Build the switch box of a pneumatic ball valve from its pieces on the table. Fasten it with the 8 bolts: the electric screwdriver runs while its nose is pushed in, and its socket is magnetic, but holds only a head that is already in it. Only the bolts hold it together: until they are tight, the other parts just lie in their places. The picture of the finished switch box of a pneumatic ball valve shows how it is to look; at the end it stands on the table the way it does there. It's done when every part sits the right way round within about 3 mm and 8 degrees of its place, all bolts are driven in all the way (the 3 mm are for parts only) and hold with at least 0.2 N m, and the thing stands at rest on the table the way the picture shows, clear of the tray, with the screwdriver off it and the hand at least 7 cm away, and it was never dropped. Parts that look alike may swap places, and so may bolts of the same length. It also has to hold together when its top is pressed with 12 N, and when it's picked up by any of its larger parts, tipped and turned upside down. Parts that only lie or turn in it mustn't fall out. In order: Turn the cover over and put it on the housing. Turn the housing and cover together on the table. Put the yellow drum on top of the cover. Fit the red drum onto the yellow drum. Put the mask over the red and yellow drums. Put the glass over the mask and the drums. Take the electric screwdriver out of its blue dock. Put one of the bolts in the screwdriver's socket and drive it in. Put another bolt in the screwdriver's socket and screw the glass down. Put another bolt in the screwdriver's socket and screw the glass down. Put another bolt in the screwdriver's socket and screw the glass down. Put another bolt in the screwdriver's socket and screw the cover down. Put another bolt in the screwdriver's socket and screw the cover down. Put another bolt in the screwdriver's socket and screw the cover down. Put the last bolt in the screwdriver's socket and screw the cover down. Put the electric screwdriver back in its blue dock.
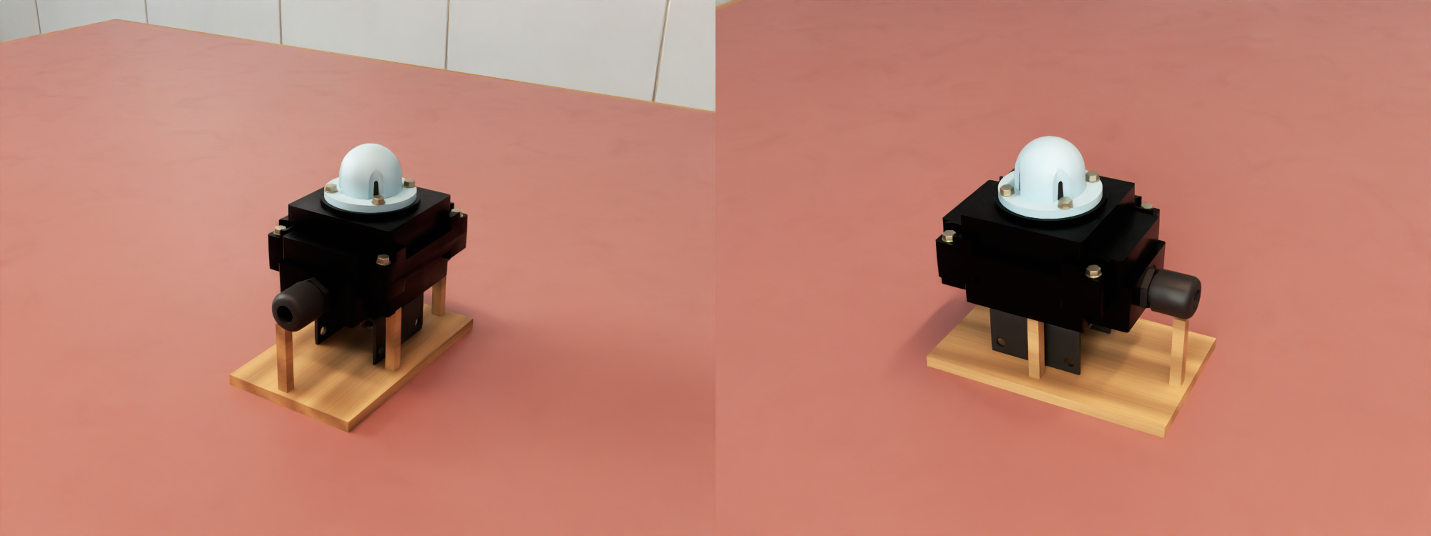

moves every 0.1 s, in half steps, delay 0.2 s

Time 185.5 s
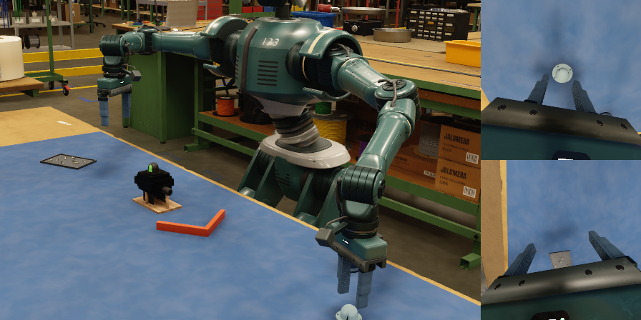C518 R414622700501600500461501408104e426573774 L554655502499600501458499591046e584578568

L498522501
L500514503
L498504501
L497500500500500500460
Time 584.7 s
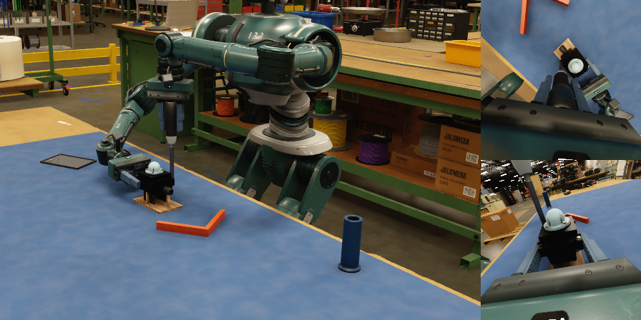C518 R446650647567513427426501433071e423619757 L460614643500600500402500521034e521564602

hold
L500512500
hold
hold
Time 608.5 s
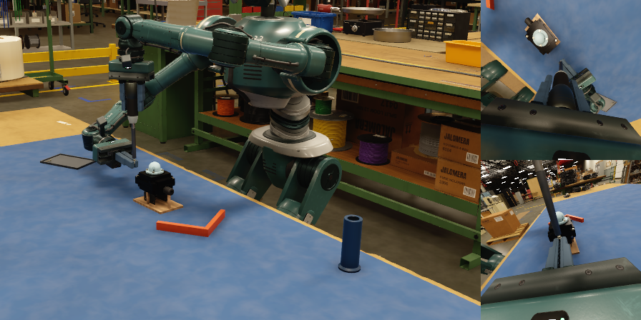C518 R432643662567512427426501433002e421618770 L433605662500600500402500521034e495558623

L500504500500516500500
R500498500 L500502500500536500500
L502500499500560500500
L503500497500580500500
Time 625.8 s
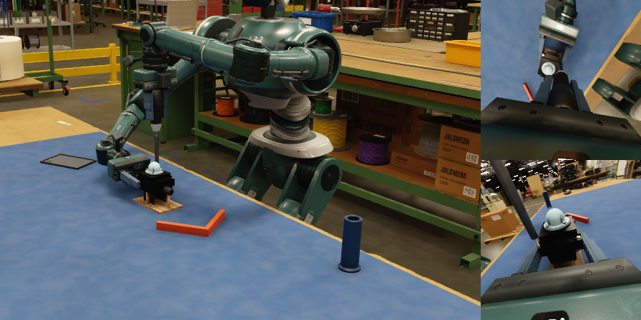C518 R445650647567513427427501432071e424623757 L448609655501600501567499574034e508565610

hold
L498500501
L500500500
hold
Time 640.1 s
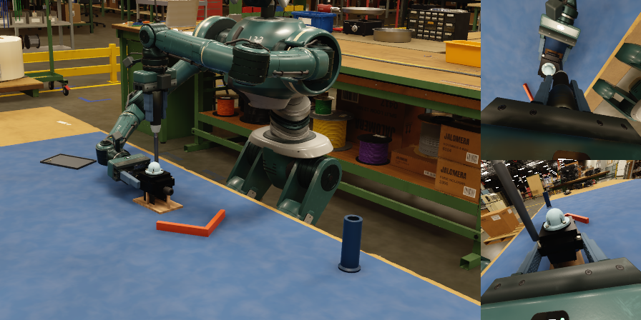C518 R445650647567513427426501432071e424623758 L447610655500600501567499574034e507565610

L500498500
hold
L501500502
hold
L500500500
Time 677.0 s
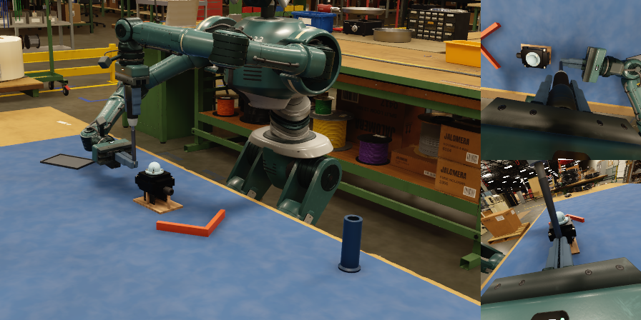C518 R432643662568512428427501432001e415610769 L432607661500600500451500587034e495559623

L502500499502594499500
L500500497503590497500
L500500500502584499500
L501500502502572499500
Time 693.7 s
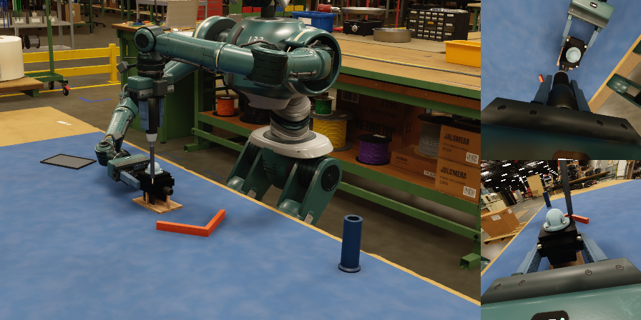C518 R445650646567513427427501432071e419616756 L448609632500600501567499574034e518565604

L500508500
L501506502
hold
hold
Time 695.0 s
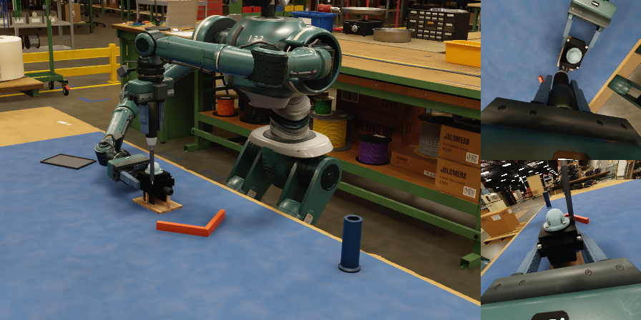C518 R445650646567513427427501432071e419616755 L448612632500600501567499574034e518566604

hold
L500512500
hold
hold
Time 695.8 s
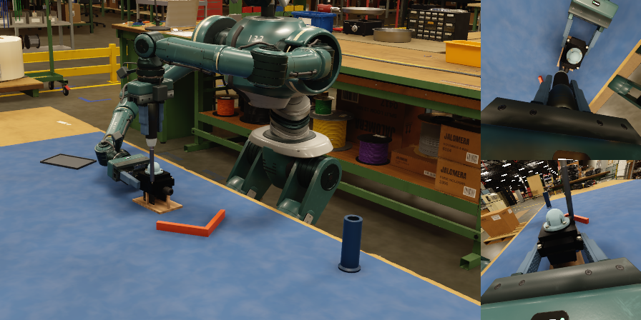C518 R445650646567513427427501432071e419616755 L447612632500600501567499574034e517566604

L501512502
hold
L500514500
hold
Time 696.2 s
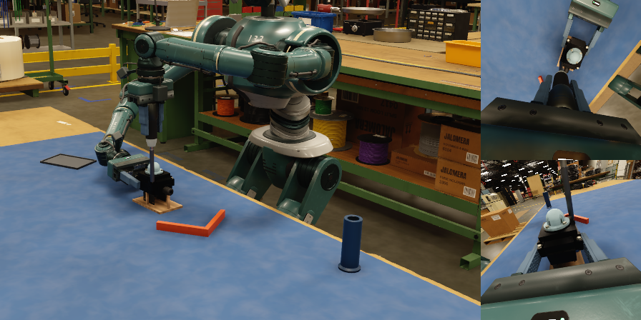C518 R445650646567513427427501432071e419616756 L447613632500600500567500574034e518566604

hold
L501512502
hold
hold
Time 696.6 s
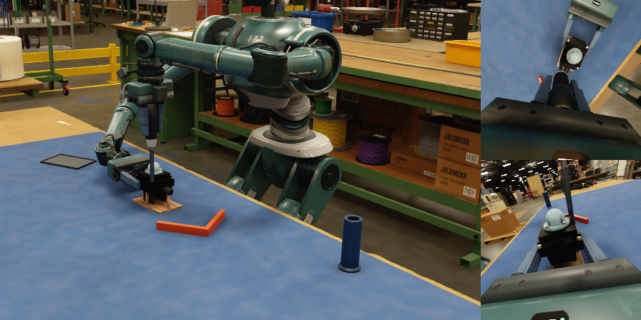C518 R445650646567513427427501432071e419616755 L447613632500600501567499574034e517566604

hold
L501512502
hold
hold
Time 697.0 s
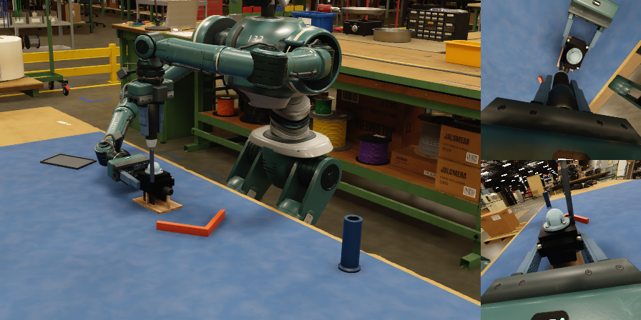C518 R445650646567513427427501432071e419616756 L447613632500600500567499574034e517566604

L502512499
hold
L501514502
L501512502
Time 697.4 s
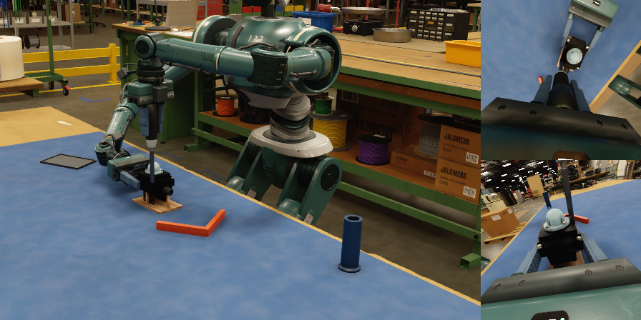C518 R445650646567513427427501432071e419616756 L447613632500600501567499574034e518566604

hold
hold
L501514502
hold
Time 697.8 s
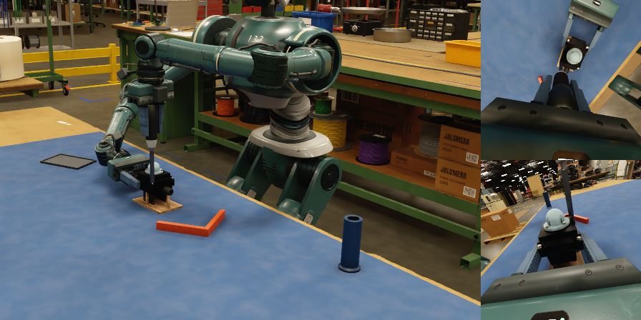C518 R445650647567513427427501432071e419616756 L447613632500600501567499574034e518566604

hold
hold
hold
hold
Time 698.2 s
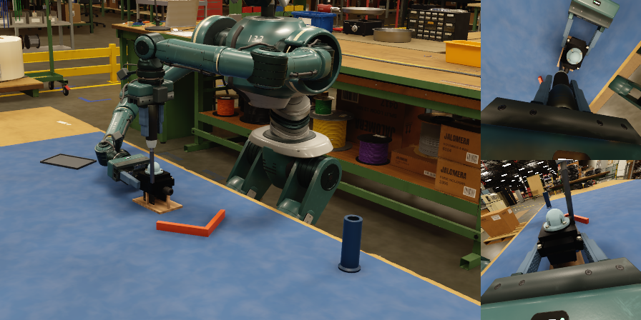C518 R445650647567513427427501432071e419616756 L447614632500600500567500574034e518566604

hold
L500514500
hold
hold
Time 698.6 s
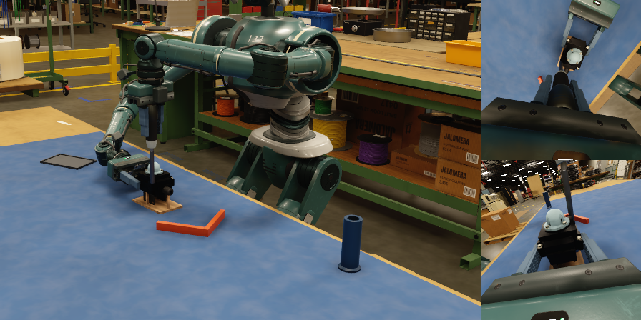C518 R445650647567513427427501432071e419616756 L447614632500600500567499574034e518566604

hold
hold
hold
L501514502
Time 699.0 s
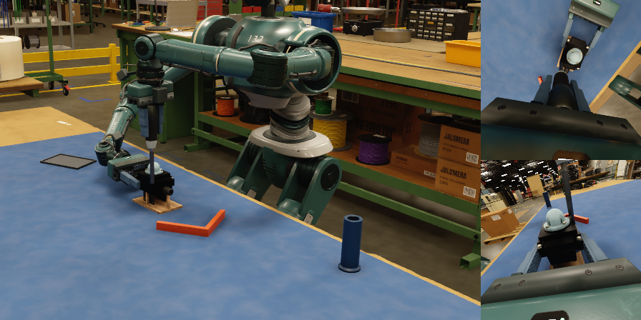C518 R445650647567513427427501432071e419616756 L447614632500600501567499574034e517567604

hold
hold
hold
hold
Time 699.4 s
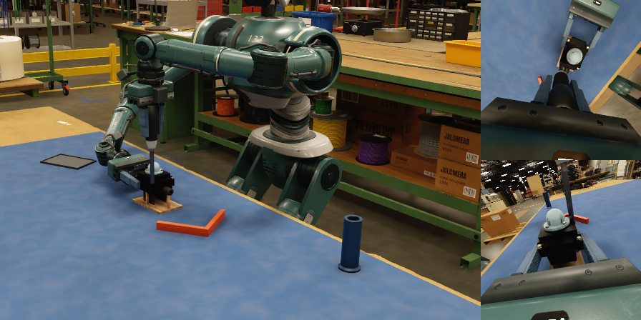C518 R445650647567513427426501432071e419616756 L447614632500600501567499575034e518567604

hold
Le496558501
hold
hold
hold
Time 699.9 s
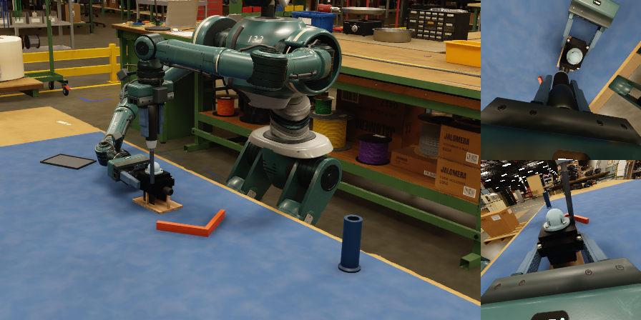C518 R445650647567513427426501432071e419616756 L447614632500600500567500574034e517570604

hold
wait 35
L501510502
L501506502
L501496502
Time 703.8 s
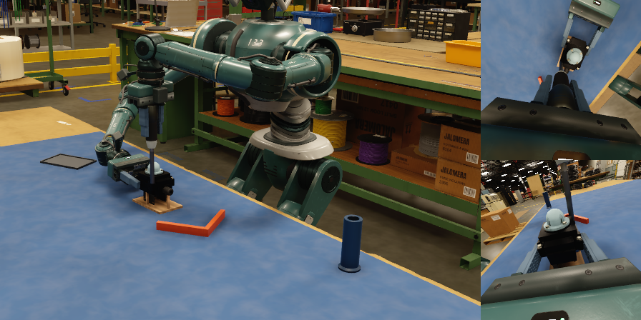C518 R445650647567513427426501432071e418617756 L448614632500600501567499574034e517573604

L500486500
L501472502
R500500500500500500514 L503452503e500468503
R500500500501500502512 L503444503e503454503
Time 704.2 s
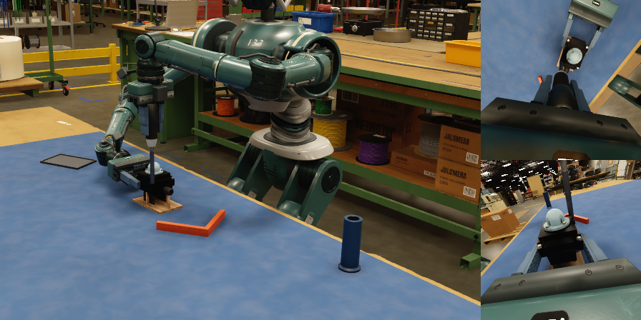C518 R446650647568513427427501432071e418617756 L447612632501600501567499574034e517572604

L503452500e505452503
L500462500
L499474498
R497500505 L497486500
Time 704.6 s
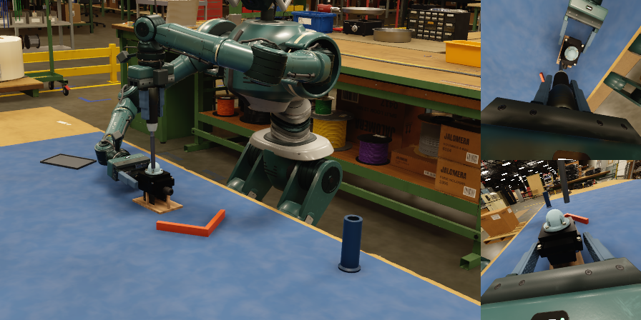C518 R445650646567514427427501432083e418617756 L448602632501600501567499574034e517564605

R489500512
R473496524
R461492537
R454488548
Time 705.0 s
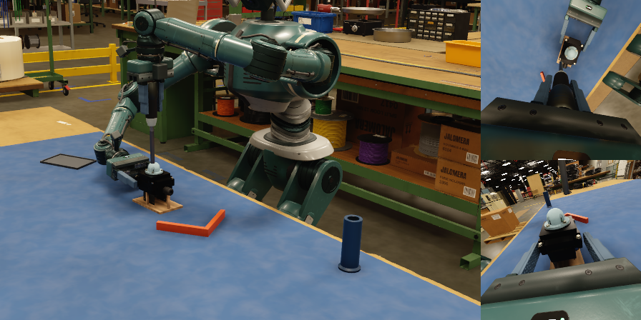C518 R444650648568514428427501432083e418617757 L448599632501600501567499574034e516562605

R451488553
R453484554
R454476551
R455462547e489468537
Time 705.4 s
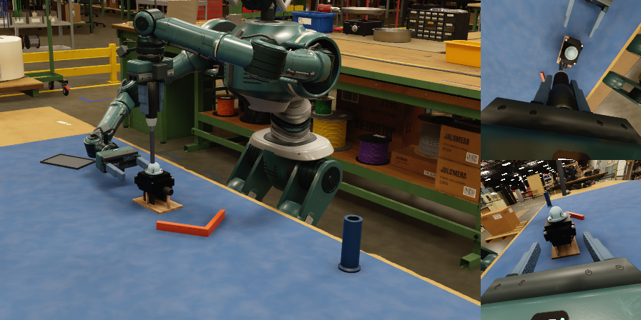C518 R434648658567514427427501432083e416614765 L448599632501600501567499574034e516562605

R459454544
R465446539
R470438532
R481426524
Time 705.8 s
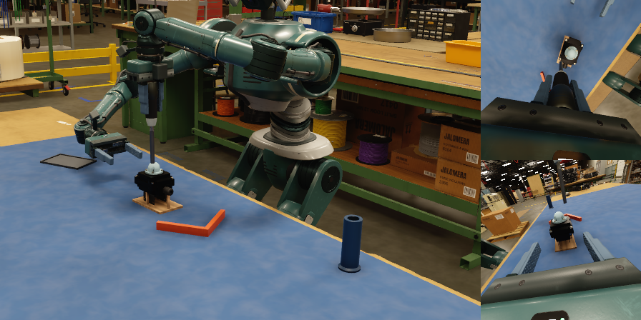C518 R425639668567514427426501432083e414608773 L448599632501600501567499574034e517562605

R490420513
R497432505
R500450503
R500474500
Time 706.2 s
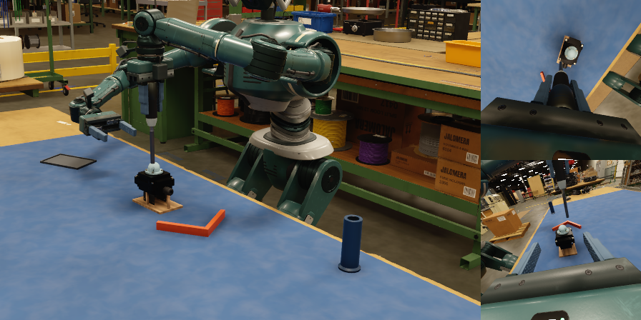C518 R421624672567514427427501432083e412601780 L448600632501600501567499574034e517562605

Re496490501
hold
hold
hold
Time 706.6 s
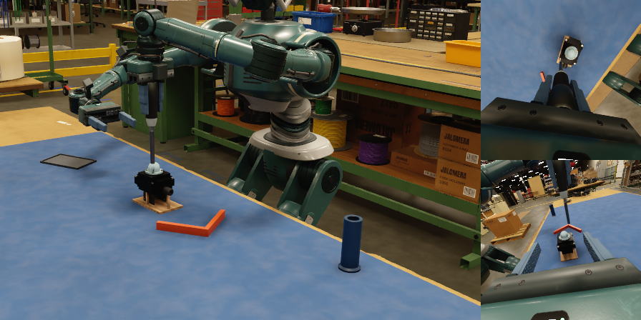C518 R421619672567514427427501432083e411598781 L448600632501600501567499574034e517562605

hold
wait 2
B500502500
B499506500
B498511500
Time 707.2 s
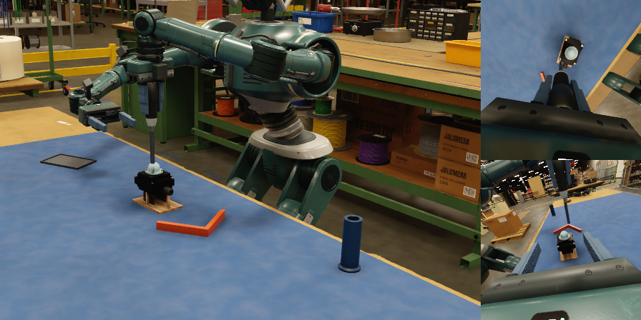C518 R421619672567513427427501432083e411597781 L448599632501600501567499574034e516562605

B497516500
B496521500
B496525500
B495529499
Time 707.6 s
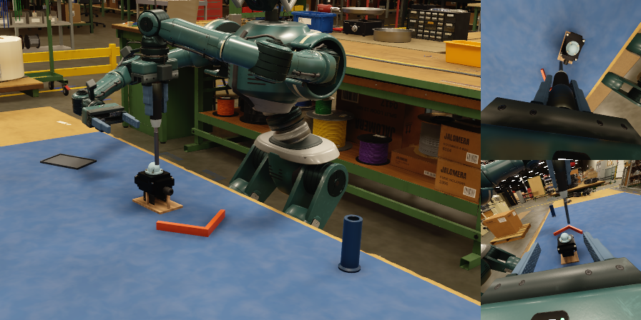C518 R425619669567513427427501432083e414597778 L452600629501600501567499574034e520562603

B495532499
B494535500
B494536500
B493537500
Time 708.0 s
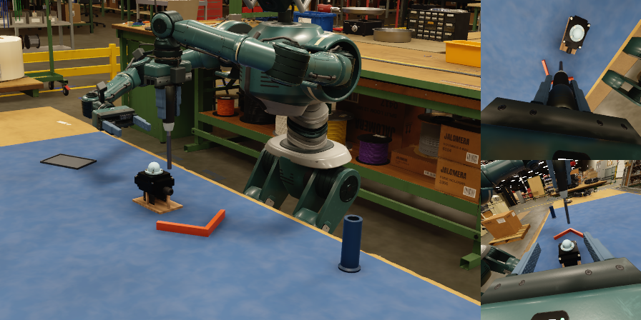C518 R434619661567513427427501432083e423597770 L461599620501600501567499574034e528562595

B493538499
B494538500
B494537500
B494535500
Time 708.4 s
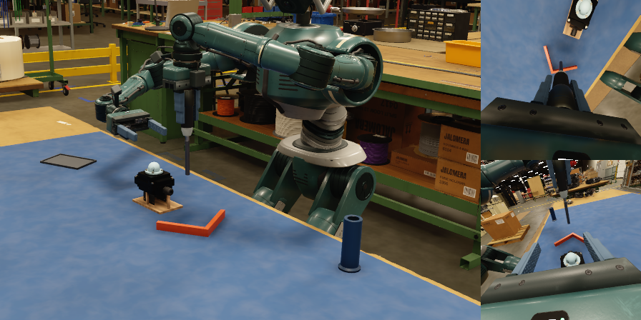C518 R447619650567513427426501432083e435597760 L473599609501600501567499574034e540562584

B494533499
B495530499
B496526500
B496522500
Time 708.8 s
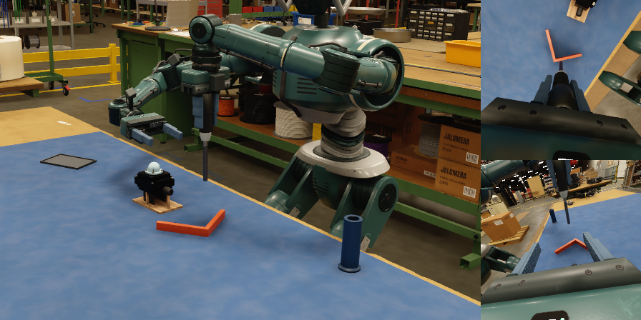C518 R458619640567514427426501432083e447597749 L484599599501600501567499574034e551562573

B497518500
B498514500
B499509500
hold
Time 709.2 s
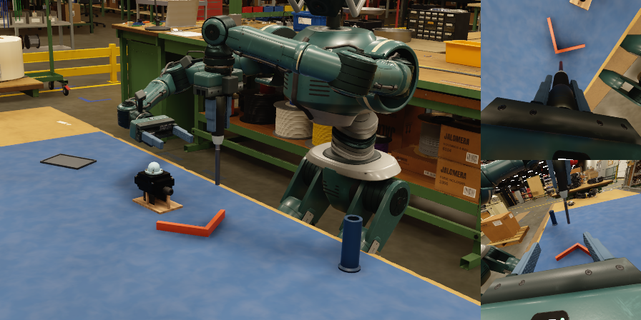C518 R464619633567514427426501432083e454597743 L491599593501600501567499574034e559562567

hold
hold
hold
hold
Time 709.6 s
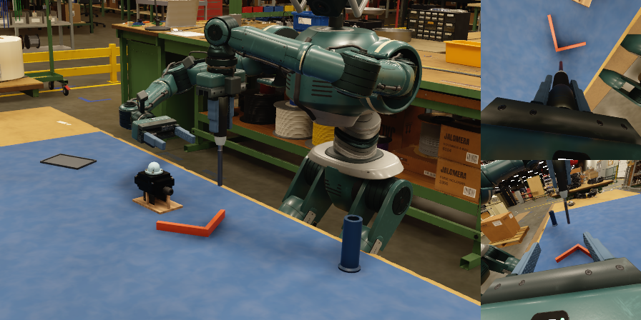C518 R465619633567513427426501432083e455597741 L491599592501600501567499574034e560562565

hold
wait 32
L507496496500496500500
L520494489497490500500e524480491
L539488478497478500500
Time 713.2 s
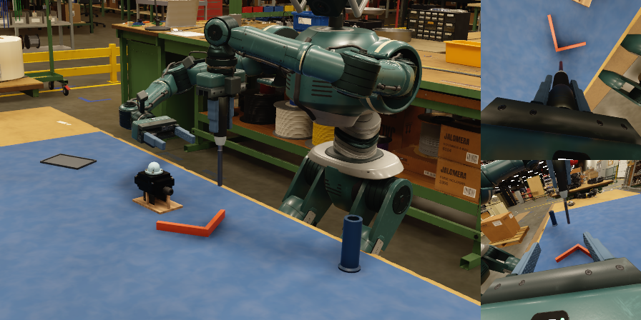C518 R465619632567513427426501432083e455597741 L492600592501600501567499574034e560562565

L560480466496466501500e562478478
L577476458496456501500
L584474457494452499500
L585474456494450499500e586480481
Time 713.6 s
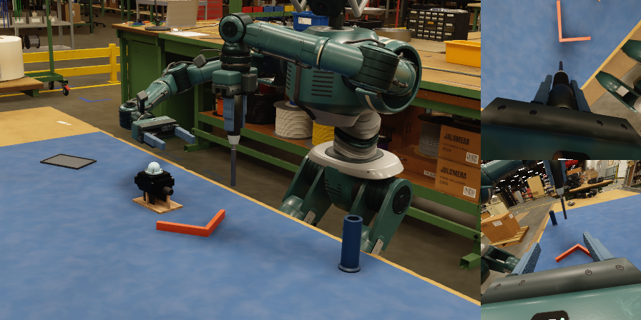C518 R465619632567513427426501432083e455597741 L501597586500600498552501586034e568559562

L587476455497450500500e592476486
L588478453498450501500
L590482455498450501500
L591484454498450501500
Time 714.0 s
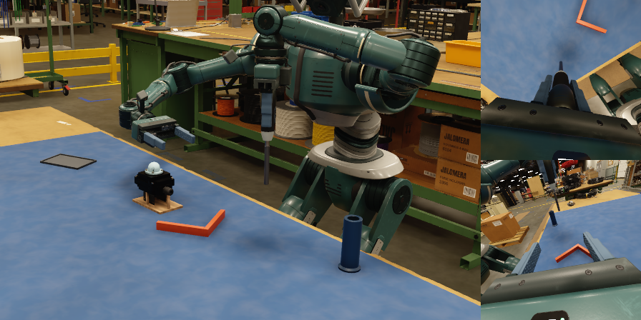C518 R465619632567513427426501432083e455597741 L520592576501600496518504598034e587555557

L590484455500450500500
L588486453501450502500
L586490450503452500500
L586498450504452502500
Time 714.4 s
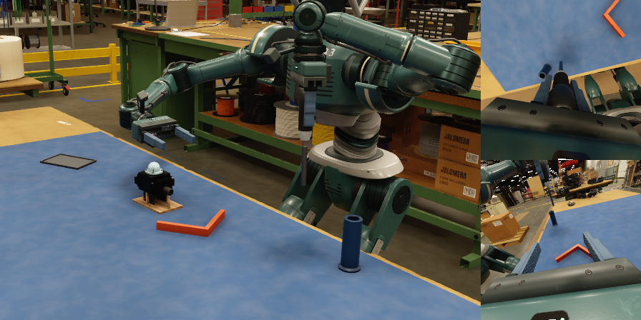C518 R465619632567513427426501432083e455597741 L539589567501600496481504598034e607558557

L581508454504454502500
L568522463504460502500
L548536473503470500500
L529538484501482502500
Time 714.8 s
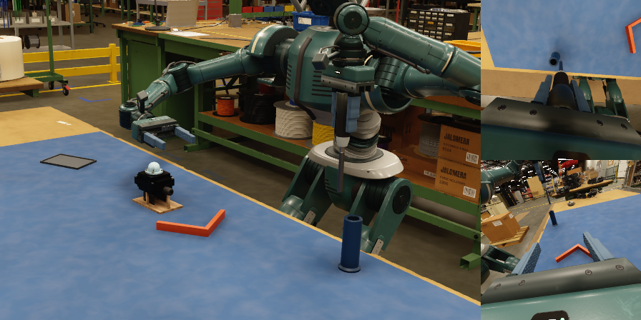C518 R465619632567513427426501432083e455597741 L557590556500600499448501586034e624564560

L515528493500492500500
L506516498
hold
hold
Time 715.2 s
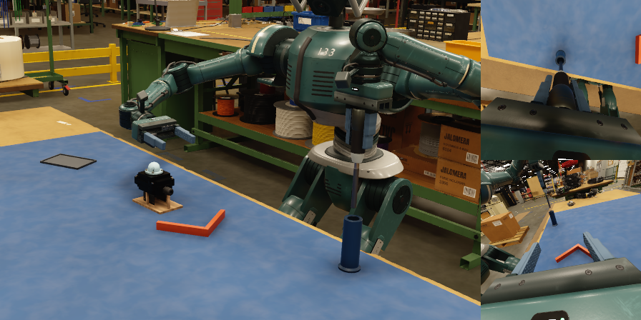C518 R465619632567514427426501432083e455597741 L563597553500600500439500579034e632569563

hold
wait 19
L500502500
L500506500
L500516500
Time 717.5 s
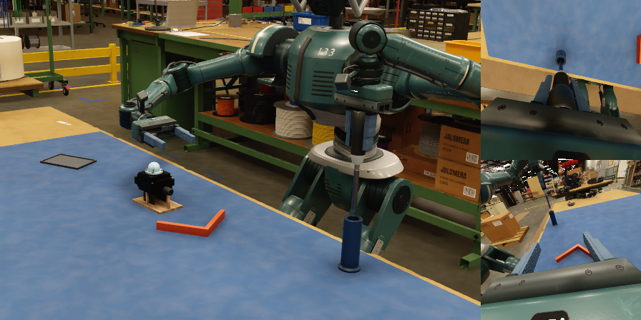C518 R465619632567514427426501432083e455597741 L563597553500600500439500579034e633569563

L502528499
L503544500
L503558503501500502500
L501568502
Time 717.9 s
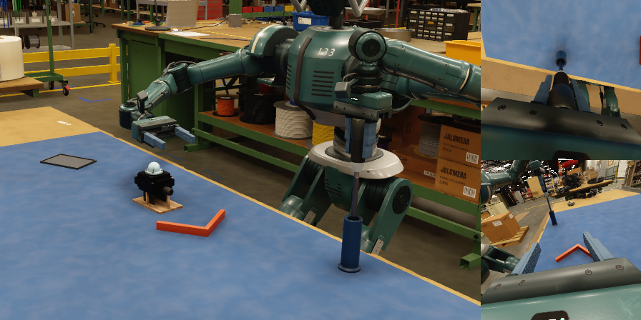C518 R465619632567514427426501432083e455597741 L563602553500600500439500579034e634570563

L501576502
L498576501
L500570500
L500558500
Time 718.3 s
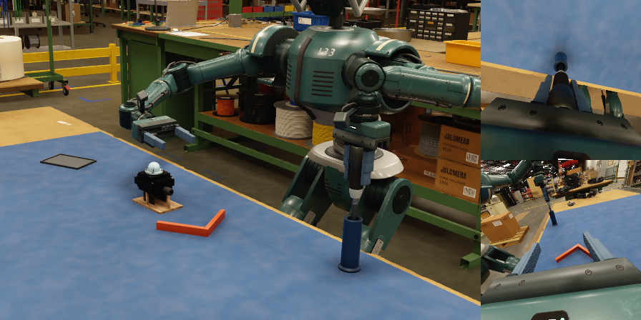C518 R465619632567514427426501432083e455597741 L563618554500600501439499579034e637573565

L500538500
L500520500
L500510500
L500506500
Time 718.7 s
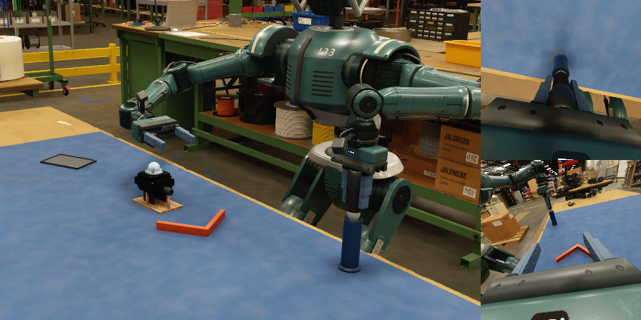C518 R465619632567514427426501432083e455597741 L563629554499600500439499579034e638574565

L500502503500500500500
hold
hold
hold
